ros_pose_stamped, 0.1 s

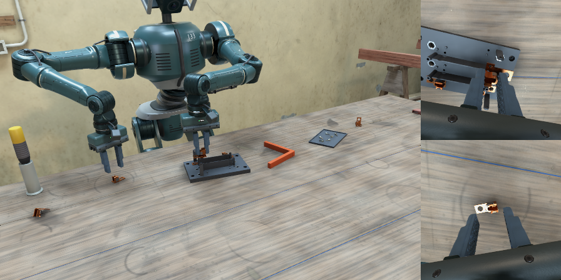R 386 -342 59, 0 0 -100, 39 -92 0, 36. L 497 -83 93, 0 0 -100, -20 -98 0, 18. Base. Camera 1364 -434 529, -84 37 -40, 43 90 -6
right_pose: {position: {x: 0.3863, y: -0.3424, z: 0.0588}, orientation: {x: -0.980, y: -0.200, z: 0.001, w: 0.000}}
right_gripper: {position: 0.0363}
left_pose: {position: {x: 0.4972, y: -0.0832, z: 0.0935}, orientation: {x: -0.995, y: 0.099, z: 0.000, w: 0.001}}
left_gripper: {position: 0.0183}
base: {forward: 0.0000, left: 0.0000, turn_left: 0.000}

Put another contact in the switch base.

right_pose: {position: {x: 0.3864, y: -0.3420, z: 0.0590}, orientation: {x: -0.980, y: -0.200, z: 0.001, w: 0.000}}
left_pose: {position: {x: 0.4976, y: -0.0826, z: 0.0865}, orientation: {x: -0.995, y: 0.102, z: 0.001, w: -0.003}}
left_gripper: {position: 0.0108}
base: {forward: 0.0001, left: 0.0001, turn_left: 0.000}
